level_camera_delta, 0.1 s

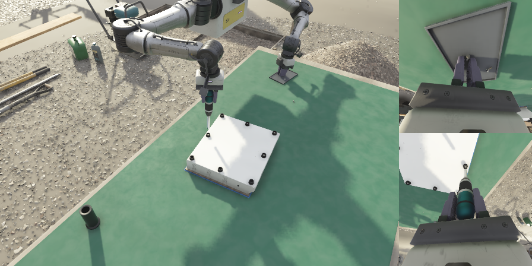R 32 618 812, 0 100 -1, -100 0 4, 31. L 465 861 1357, -9 100 -3, 33 0 -94, 10. Base. Camera 878, 0 70 71, 100 1 0

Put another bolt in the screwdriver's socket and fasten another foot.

R500499500500500500469 L500502500500500500490 B500500500
